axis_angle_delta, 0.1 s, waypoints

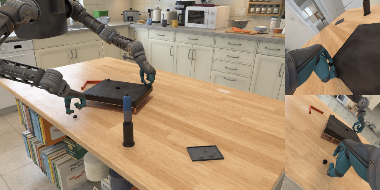R 400 -411 32, 2 3 -100, 37 93 4, 16, tips 17 25 106, 17 69 108, 6 43 74, -10 40 66. L 662 -83 71, 3 -2 -100, -85 52 -3, 4, tips 17 -33 107, 18 -59 108, 7 -45 65, -10 -42 58. Base. Camera 950 -1284 521, -24 89 -38, 97 25 -1

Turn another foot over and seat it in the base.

right position: -0.1 0.0 0.1; rotation: 0.92 0.34 -0.19 0.4; gripper: 1.6; thumb: 0.0 -0.1 0.0; index: 0.0 -0.1 0.0; middle: 0.0 0.0 -0.2; ring: 0.0 0.0 0.0
left position: 0.0 0.0 0.0; gripper: 0.1; thumb: 0.0 -0.2 -0.1; index: 0.1 0.4 -0.2; middle: 0.0 0.0 0.0; ring: 0.0 0.0 0.0
base: 0.0 0.0 0.0
